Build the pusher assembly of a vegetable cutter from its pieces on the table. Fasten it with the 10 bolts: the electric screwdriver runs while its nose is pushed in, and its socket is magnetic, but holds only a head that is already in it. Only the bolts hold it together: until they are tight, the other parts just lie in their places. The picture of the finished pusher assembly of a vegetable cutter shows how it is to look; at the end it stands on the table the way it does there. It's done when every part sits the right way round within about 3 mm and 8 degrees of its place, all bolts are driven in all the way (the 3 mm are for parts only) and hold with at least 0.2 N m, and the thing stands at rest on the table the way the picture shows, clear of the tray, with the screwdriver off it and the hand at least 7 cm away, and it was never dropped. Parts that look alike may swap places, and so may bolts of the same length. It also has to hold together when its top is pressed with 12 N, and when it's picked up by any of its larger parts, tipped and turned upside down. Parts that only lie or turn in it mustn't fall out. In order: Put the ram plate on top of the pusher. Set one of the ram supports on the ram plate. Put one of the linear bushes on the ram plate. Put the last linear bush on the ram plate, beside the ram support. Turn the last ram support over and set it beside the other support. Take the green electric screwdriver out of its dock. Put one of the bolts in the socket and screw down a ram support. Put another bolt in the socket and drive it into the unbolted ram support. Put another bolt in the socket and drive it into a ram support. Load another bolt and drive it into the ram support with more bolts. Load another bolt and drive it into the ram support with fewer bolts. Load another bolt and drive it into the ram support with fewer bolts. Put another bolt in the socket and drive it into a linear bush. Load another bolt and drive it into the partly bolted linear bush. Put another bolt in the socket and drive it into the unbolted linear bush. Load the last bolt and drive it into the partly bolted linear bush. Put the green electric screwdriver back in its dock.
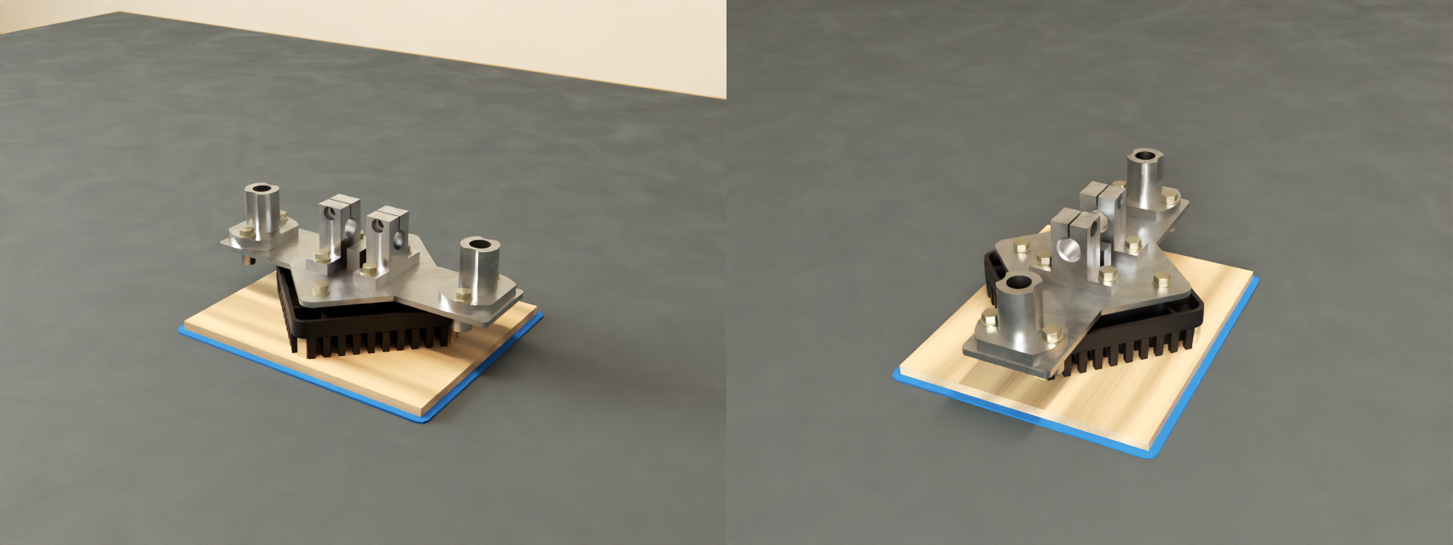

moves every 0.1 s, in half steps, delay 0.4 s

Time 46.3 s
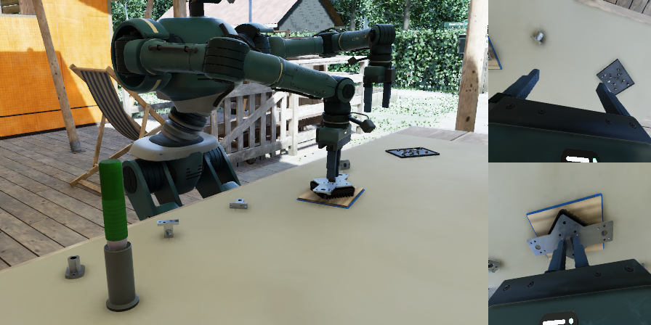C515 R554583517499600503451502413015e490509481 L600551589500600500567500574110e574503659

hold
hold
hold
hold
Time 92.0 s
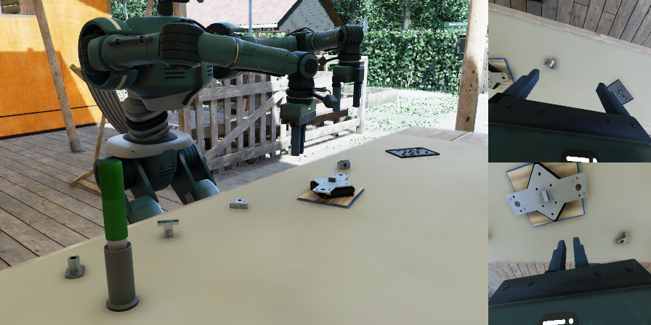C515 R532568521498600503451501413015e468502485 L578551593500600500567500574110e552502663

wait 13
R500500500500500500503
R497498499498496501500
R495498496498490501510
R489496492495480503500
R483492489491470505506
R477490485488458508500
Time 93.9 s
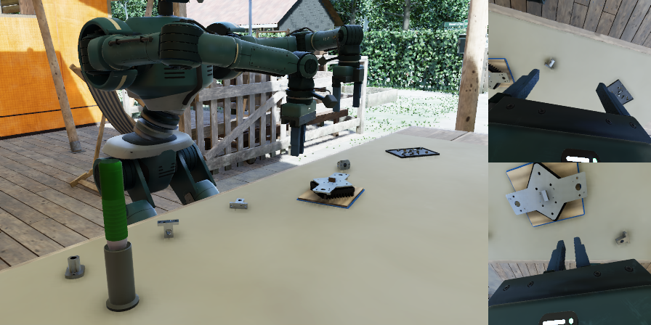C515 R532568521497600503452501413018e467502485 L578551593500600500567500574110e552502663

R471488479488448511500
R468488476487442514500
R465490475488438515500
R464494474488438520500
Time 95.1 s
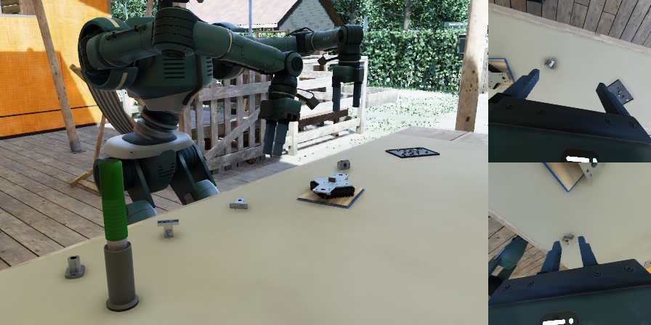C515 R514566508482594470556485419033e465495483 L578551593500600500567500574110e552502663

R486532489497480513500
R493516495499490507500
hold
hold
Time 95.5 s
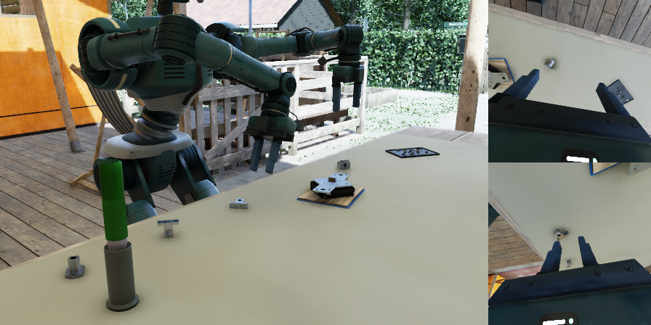C515 R508576503476588459584497445033e466499483 L578551593500600500567500574110e552502663

hold
hold
hold
hold
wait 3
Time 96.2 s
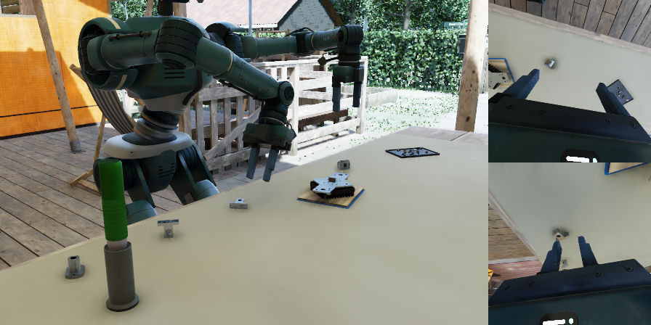C515 R506579502475587457587501451033e466501483 L578551593500600500567500574110e552502663

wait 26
R496502500500496500500
R491506500502490499500
R483508502502482499500
R477510503500474500500
R470514502500468500500
R465520502500466500500
R470524499500472500500
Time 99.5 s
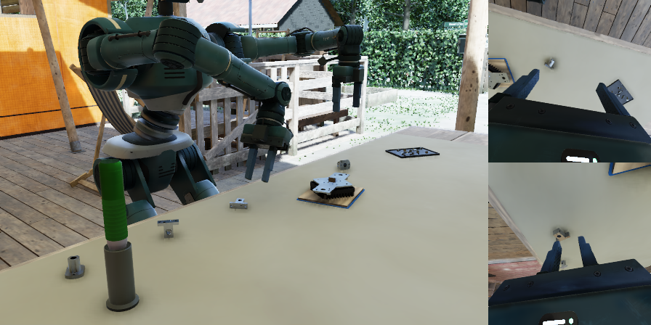C515 R505579502478587456589500455033e465501483 L578551593500600500567500574110e552502663

R477528494498480501500
R486530491
R493532490500496500500
R496528488
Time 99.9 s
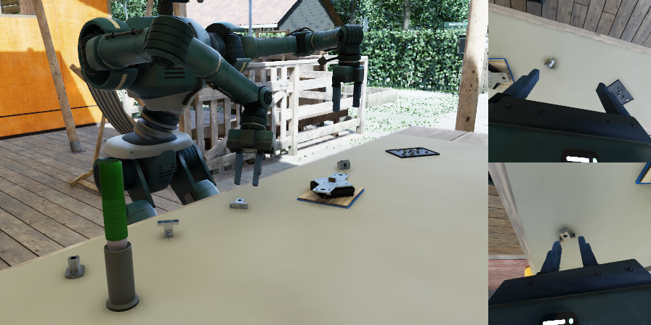C515 R499583502488587452597500477033e462500479 L578551593500600500567500574110e552502663

R495524489
R497516490
R499510494
R501504497
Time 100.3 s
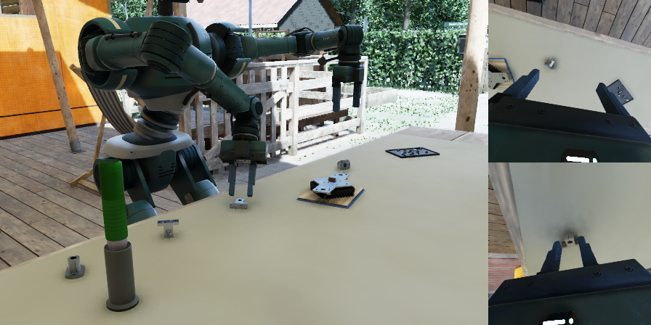C515 R496589501492587451599500484033e461502478 L578551593500600500567500574110e552502663

hold
R500500500500500500467
hold
hold
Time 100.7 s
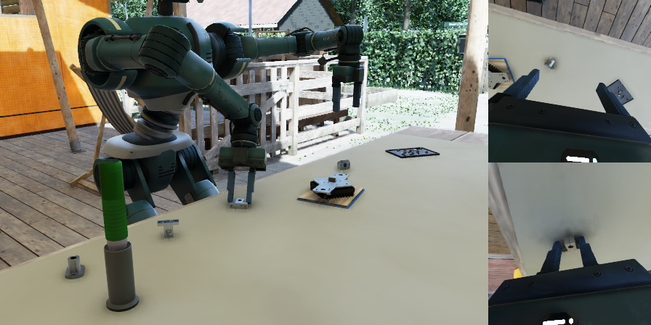C515 R496592499492587451599500484033e460504477 L578551593500600500567500574110e552502663

hold
hold
hold
hold
hold
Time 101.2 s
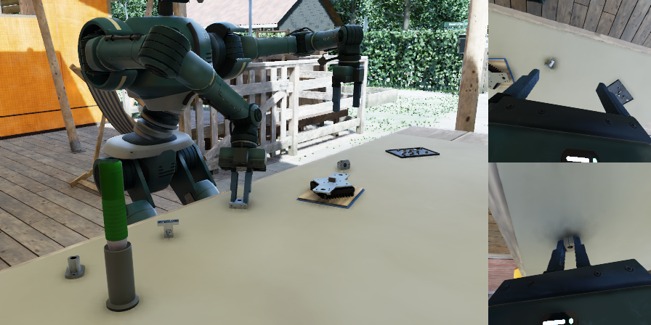C515 R496592499492587451599500484017e460504477 L578551593500600500567500574110e552502663

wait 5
R502498499
R503492501
R503482501
R503468501e496472500
R505452502504502498500 Le500500500
R516440505511502495500
R529430508520504490500
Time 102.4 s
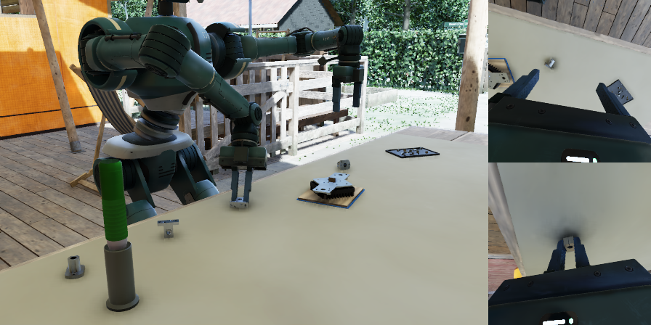C515 R496591499492587451599500484017e460504477 L578551593500600500567500574110e552502663

R541434515528504485500
R558436522539506480500
R570448527547508478500
R576462531553510475500
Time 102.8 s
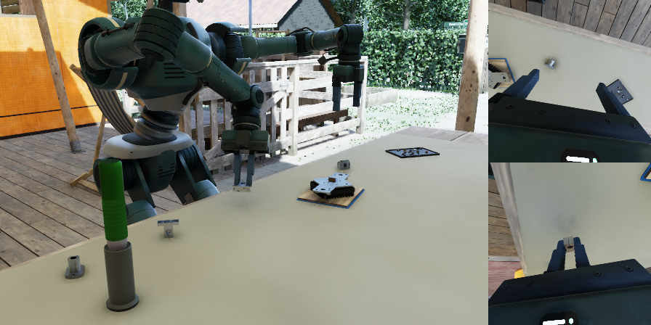C515 R498581500494589455598498483017e458496476 L578551593500600500567500574110e552502663

R583478530557510475500
R586488528561510473500
R584496529561510475500
R584500531562510477500
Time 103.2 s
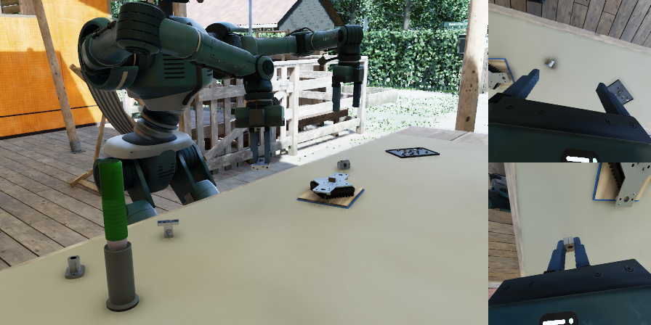C515 R511568505505599484597491476017e450493471 L578551593500600500567500574110e552502663

R584500531563508479500
R583502527563508479500
R583508525562508480500
R576518526559508483500
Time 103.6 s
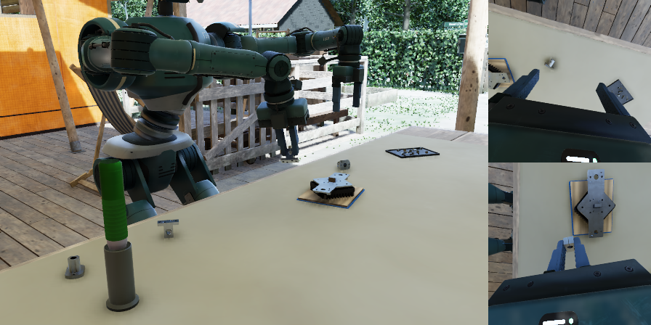C515 R529565511523594526592487463017e447504468 L578551593500600500567500574110e552502663

R564528523547506487500
R548536516536502491500
R531538511521502494500
R515538508510502497500
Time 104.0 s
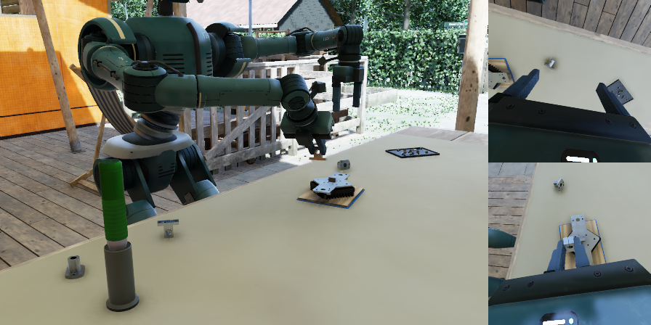C515 R546566516538569562588494454017e450522472 L578551593500600500567500574110e552502663

R505528504504500498500
R502518504
R501510502
hold
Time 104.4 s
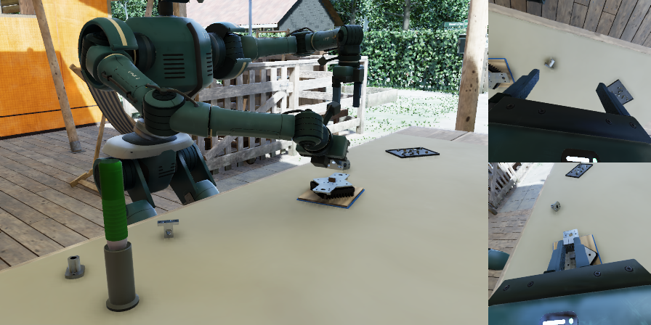C515 R556573519543550575587499451017e457535482 L578551593500600500567500574110e552502663

hold
hold
hold
hold
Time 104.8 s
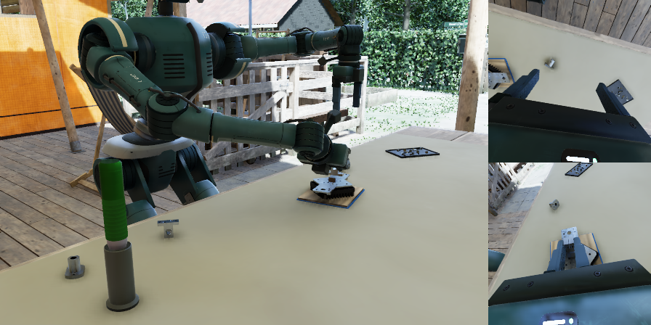C515 R556576520543549576587499451017e458537484 L578551593500600500567500574110e552502663

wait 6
R499504503
R497508504
R497510504
R499508503
R500508500
R500508500
R500508500
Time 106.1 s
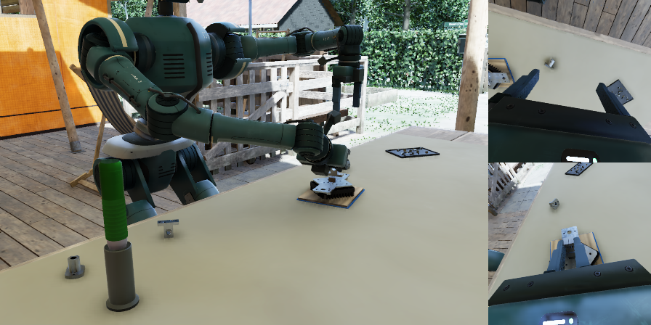C515 R556577520543550576587499451017e458538484 L578551593500600500567500574110e552502663

R500508500
R500506500
hold
hold
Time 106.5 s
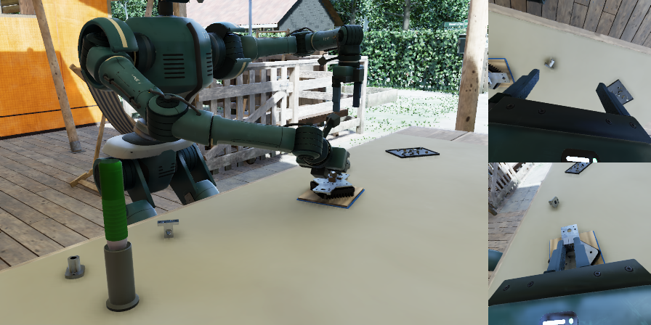C515 R556579520543550576587499451017e458539485 L578551593500600500567500574110e552502663

hold
hold
hold
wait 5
R500502500501500502514
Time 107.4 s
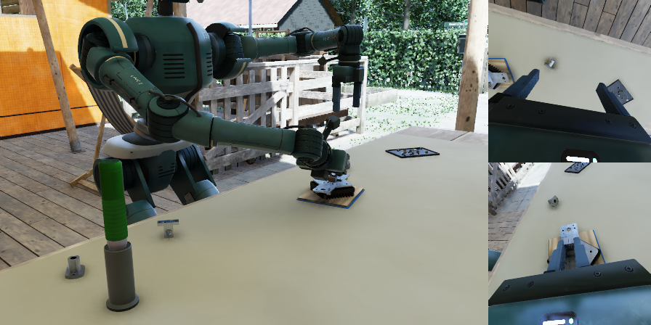C515 R556580520543550575587499451017e458539485 L578551593500600500567500574110e552502663

R500502500501500502508
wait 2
R500498500
R499496498
R498494496
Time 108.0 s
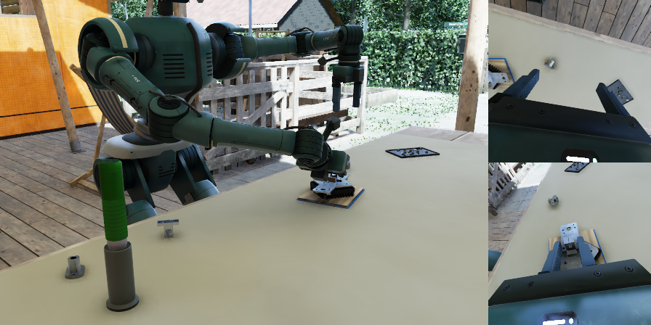C515 R556580520543550576587500451026e459539485 L578551593500600500567500574110e552502663

R495490491
R492484488
R491474482
R489466479
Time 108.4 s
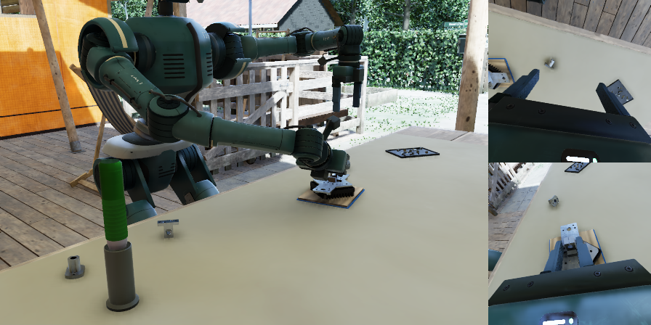C515 R556580520543550576587500451025e459539485 L578551593500600500567500574110e552502663

R488462477
R487462480
R491472487
R495482491
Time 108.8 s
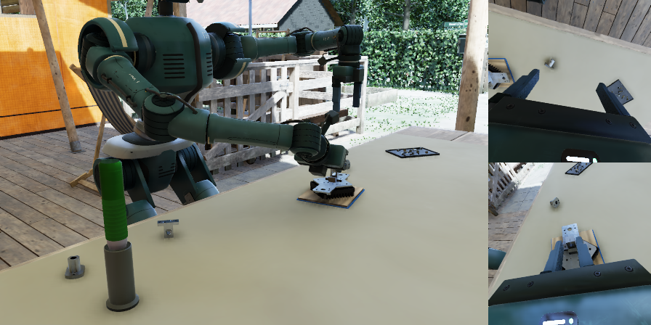C515 R554575517543550576587500451025e457538483 L578551593500600500567500574110e552502663

R498492496
hold
hold
hold
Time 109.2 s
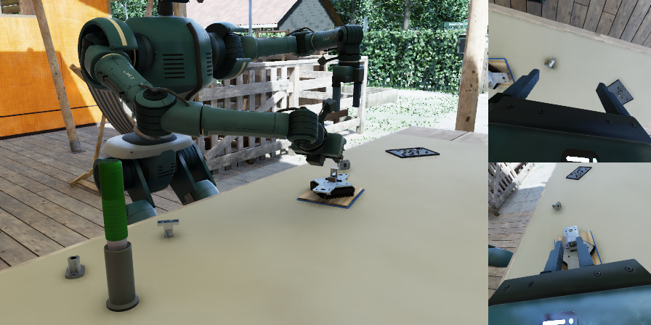C515 R552569513543550576587500451025e454534478 L578551593500600500567500574110e552502663

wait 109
R494500496497500499505
R486498491496498500500
R469496480491498500505
R450492467487496500500
R432488452482494500507
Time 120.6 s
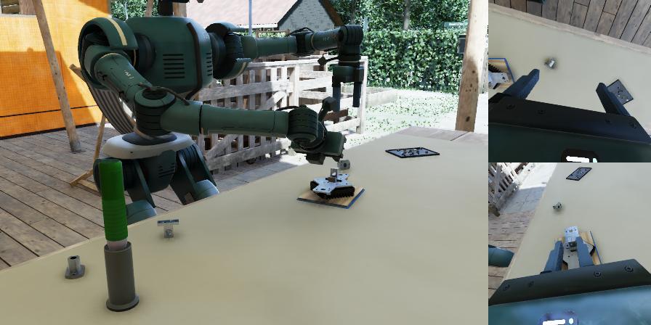C515 R552568513543550576587500451025e454534478 L578551593500600500567500574110e552502663

R421484442479492499500
R416486437478490500503e429464458
R416492437477490503500
R418496436477490503500
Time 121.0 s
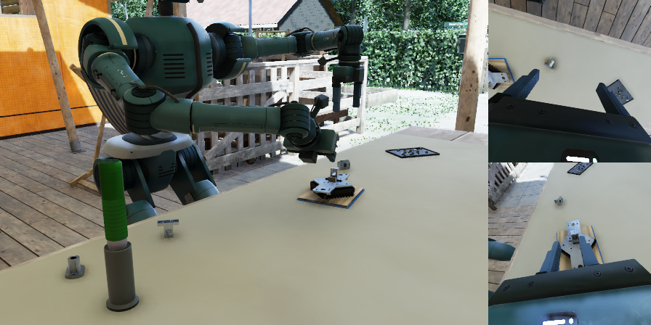C515 R545567509542554573588497452035e447532473 L578551593500600500567500574110e552502663

R416500437479490502500
R416498437479490502500
R419494438479488502500
R419496438477488503500
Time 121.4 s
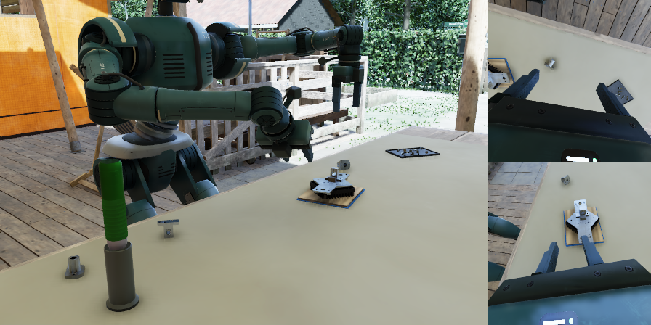C515 R528565496537566566591489459045e433526464 L578551593500600500567500574110e552502663

R417500439477488503500
R415504436478488505500
R413504432479488504500
R415502431479488504500e442476501
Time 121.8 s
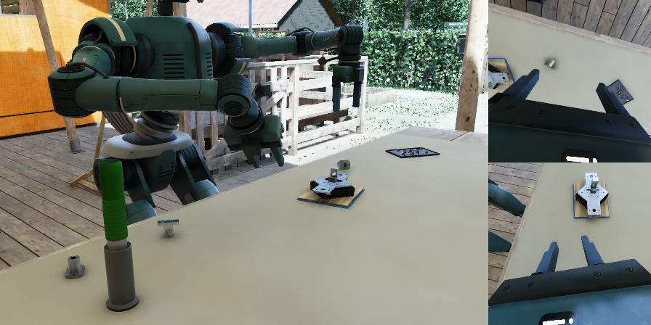C515 R510564483532576556593484468045e418521460 L578551593500600500567500574110e552502663

R416500433479488506500
R418500436479488506500
R417502439480486506500
R416506437480486506500
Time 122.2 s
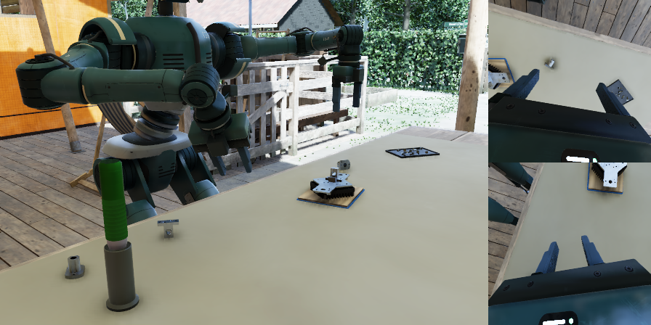C515 R492564469526585546596482479045e404517459 L578551593500600500567500574110e552502663

R414510434479488506500
R410514434480488508500
R406514436481486507500
R412516437481486507500
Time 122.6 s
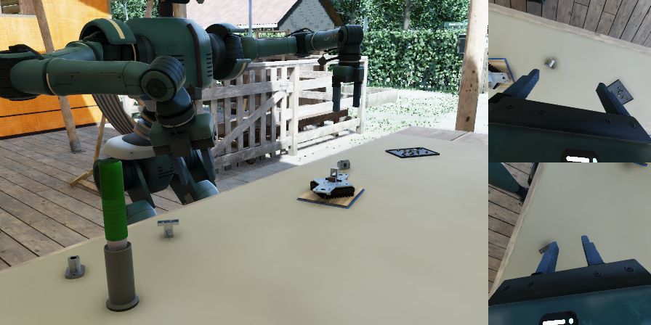C515 R475564455519592534598483491045e393514461 L578551593500600500567500574110e552503663

R418522436480486508500
R420532440480488510500
R417540439482488509500
R420540444484488508500e473492514
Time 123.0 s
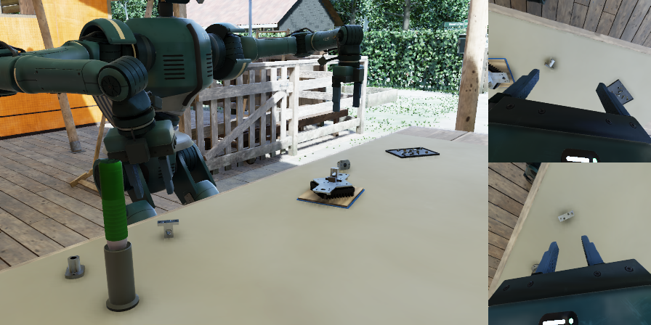C515 R456567441513597522599487502045e382512464 L578551593500600500567500574110e552503663

R429536449486488507500
R448528459488492506500
R467520474491496505500
R485510488495498503500
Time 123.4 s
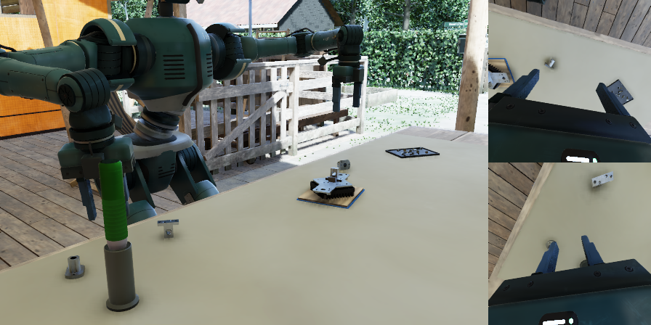C515 R438573428505599509599494513045e375512467 L578551593500600500567500574110e552503663

R495504494498498501500
hold
hold
hold
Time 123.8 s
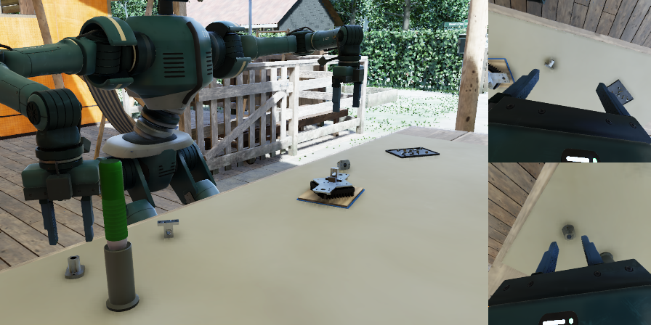C515 R426579419500600501598499520045e371511469 L578551593500600500567500574110e552502663

hold
hold
hold
hold
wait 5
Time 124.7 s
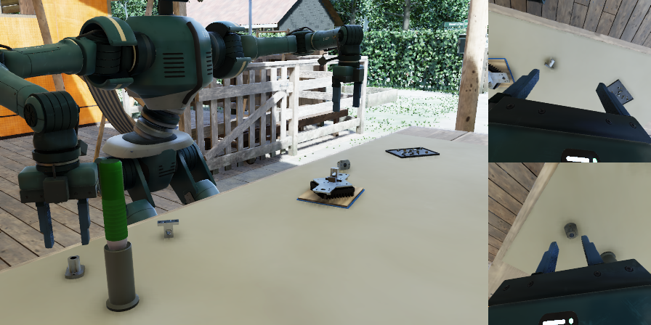C515 R426580419500600500598500521045e372511469 L578551593500600500567500574110e552502663

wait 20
R501502502
R502506504
R505514504500498500500
R505524506
R505532506500498500500
R505536504500498500500
R504536503500498500500
R501532502
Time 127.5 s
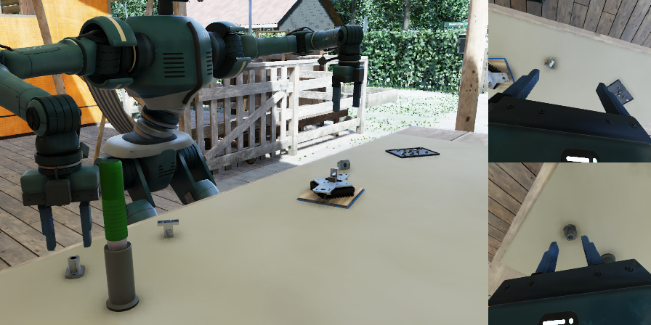C515 R427582419500600500598500522045e372511469 L578551593500600500567500574110e552502663

R501524502
R501516502
R501510502
hold
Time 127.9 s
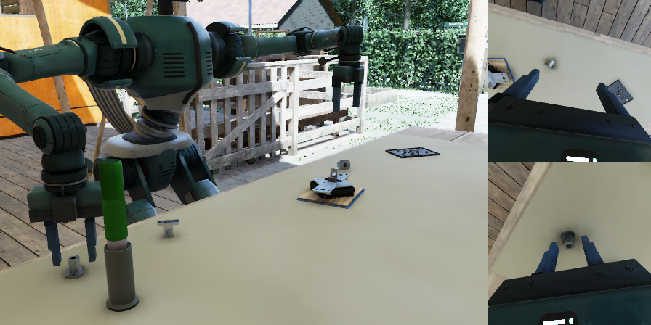C515 R427589420500600500597500523045e373513468 L578551593500600500567500574110e552502663

R500500500
R500498500500500500460
R500498500500500500460
R500500500500500500460
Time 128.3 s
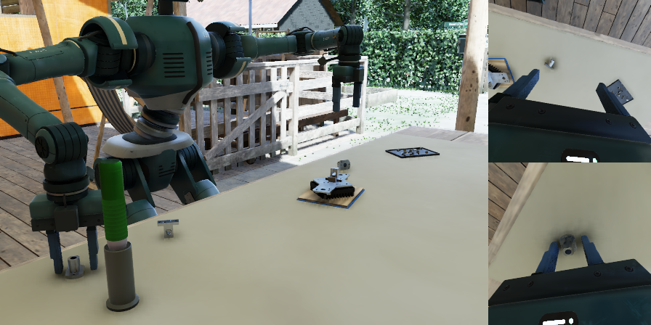C515 R427593421500600500597500523045e374514468 L578551593500600500567500574110e552502663

R500500500500500500466
hold
hold
hold
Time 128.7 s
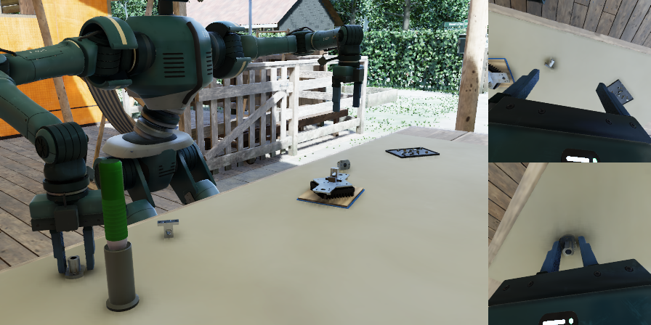C515 R427592421500600500597500523029e374514468 L578551593500600500567500574110e552502663

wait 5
R500500500500500500527
hold
hold
hold
